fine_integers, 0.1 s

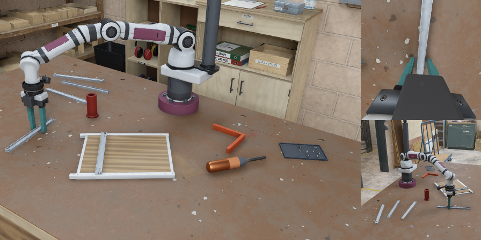R 484 -287 12, 0 0 -100, 23 -97 0, 33. Camera 1260 739 690, -77 -44 -46, -52 85 6
48357,-28706,1204,-31201,-3602,34,3337

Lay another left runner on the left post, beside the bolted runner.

48371,-28698,1202,-31199,-3611,23,0
